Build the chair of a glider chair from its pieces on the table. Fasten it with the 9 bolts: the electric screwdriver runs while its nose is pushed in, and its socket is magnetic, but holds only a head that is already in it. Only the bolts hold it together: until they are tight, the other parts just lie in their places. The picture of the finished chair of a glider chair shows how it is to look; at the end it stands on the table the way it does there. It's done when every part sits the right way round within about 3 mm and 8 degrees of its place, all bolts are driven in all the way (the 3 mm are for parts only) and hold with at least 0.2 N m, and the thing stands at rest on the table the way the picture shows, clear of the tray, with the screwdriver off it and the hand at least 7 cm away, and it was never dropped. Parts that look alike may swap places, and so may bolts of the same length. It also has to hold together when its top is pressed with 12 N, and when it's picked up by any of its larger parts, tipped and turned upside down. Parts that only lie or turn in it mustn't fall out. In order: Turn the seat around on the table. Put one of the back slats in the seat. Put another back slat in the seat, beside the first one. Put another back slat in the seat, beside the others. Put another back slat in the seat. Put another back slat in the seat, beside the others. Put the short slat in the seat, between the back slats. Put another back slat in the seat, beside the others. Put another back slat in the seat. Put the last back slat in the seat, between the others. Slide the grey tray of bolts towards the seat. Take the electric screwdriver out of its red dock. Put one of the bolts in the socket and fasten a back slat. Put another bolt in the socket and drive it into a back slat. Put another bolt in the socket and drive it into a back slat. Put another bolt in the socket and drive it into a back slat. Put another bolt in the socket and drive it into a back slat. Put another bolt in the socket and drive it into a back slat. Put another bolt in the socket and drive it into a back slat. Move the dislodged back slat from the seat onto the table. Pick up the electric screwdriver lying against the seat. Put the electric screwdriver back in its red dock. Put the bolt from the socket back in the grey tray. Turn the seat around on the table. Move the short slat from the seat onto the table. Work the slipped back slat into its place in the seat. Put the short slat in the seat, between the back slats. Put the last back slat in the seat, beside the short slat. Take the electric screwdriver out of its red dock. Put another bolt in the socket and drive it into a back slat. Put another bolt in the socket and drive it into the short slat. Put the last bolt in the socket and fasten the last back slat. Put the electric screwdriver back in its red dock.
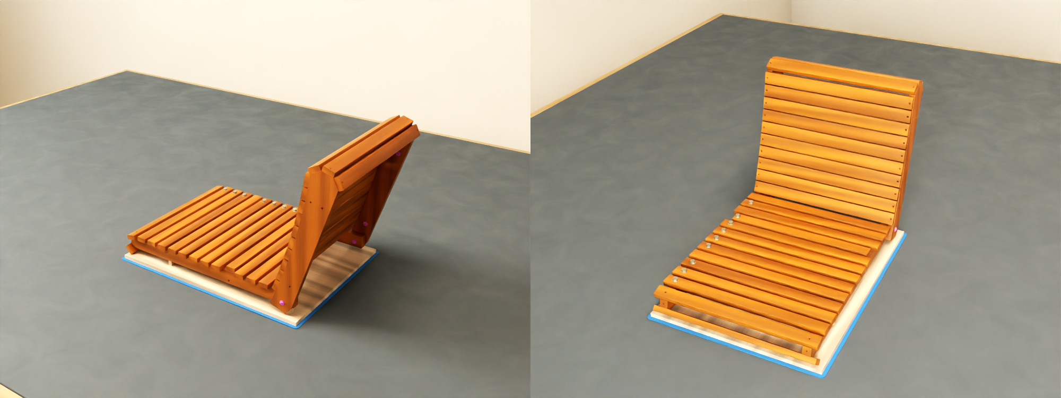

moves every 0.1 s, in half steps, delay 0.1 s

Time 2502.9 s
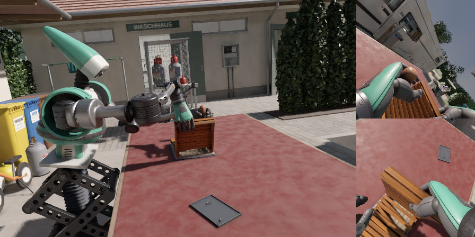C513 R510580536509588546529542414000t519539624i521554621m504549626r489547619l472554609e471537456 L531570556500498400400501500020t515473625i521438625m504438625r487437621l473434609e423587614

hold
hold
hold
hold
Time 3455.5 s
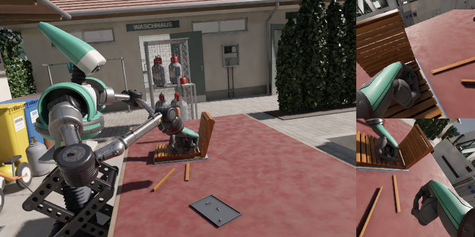C513 R503593481501600500568499573000t517541606i520549607m507545563r490543556l478542551e427564407 L495613539501592461400500498000t518460605i521451606m506455562r490457555l479459551e429549630

Rr500499501l500499501
Rm500500501 L500496500
L500492500
L500484500t501495497i500503498m500500502r500501502l500500501
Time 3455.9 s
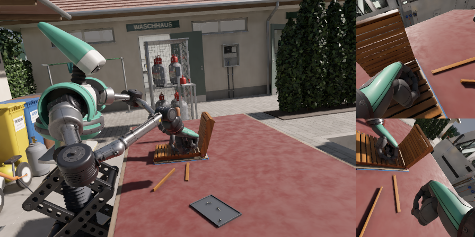C513 R503593481501600500568499573000t517541606i520549607m507545563r490543557l478541552e427564407 L495612539501592461400500498000t517460606i520451607m506455562r490457555l479459551e429549630

L500478500t501502499i499494500m500502507r500502506l500502504
L500482500t501508501i498487501m500501507r500501507l500503506
Lt500509501i498487501r500500507l500503506
Lt500507501m500500503r500501505l500501505
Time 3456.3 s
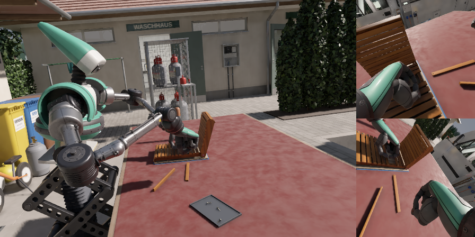C513 R503593481501600500568499573000t517541606i520549607m507545564r490542557l478541552e427564407 L495609539501592461400500498000t518464606i518442607m507457569r490459562l479461556e429548631

Lm500500502
Lm500500502r500501502l500499502
Lm500500502
Lm500500502
Lm500500502
Lm500500502
hold
